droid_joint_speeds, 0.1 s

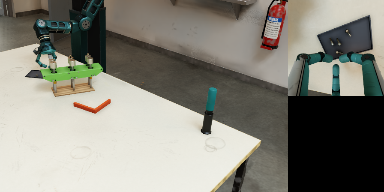R joints 106 25 74 43 -98 96, 38 -445 798, 5 -1 -100, -97 26 -5, 20, tips 0 -18 137, 15 9 137, -16 9 136. Torso joints 675. Base. Camera 1596 -1465 1572, -56 69 -46, 76 65 5

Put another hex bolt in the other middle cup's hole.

[0.01, -0.01, -0.06, -0.06, 0.08, -0.04, 0.87, 0.000, 0.000, 0.000, 0.000, 0.000, 0.000, 0.000, 0.000, 0.000, 0.000, 0.000, 0.000, 0.00]
